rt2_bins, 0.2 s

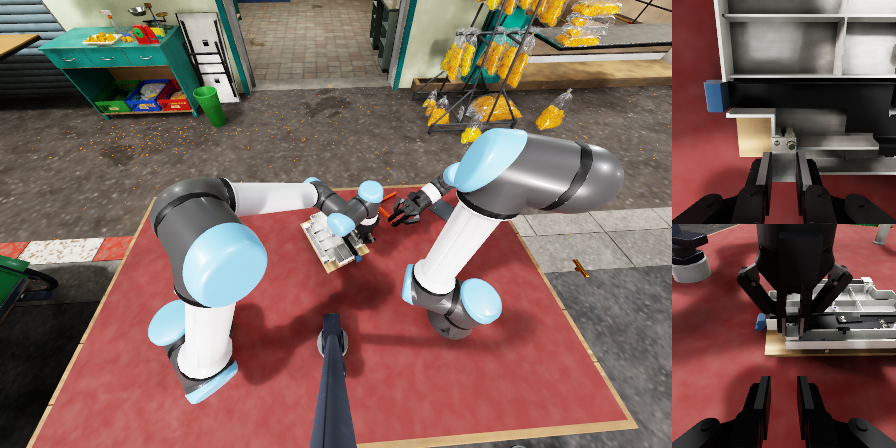R 416 -277 111, -36 80 -47, 91 41 0, 20. L 367 -141 65, 1 0 -100, 90 43 1, 17. Camera -89 -5 852, 56 -4 -83, -6 -100 0

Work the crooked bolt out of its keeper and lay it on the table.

0 128 128 128 128 128 128 195 128 128 128 128 128 128 224
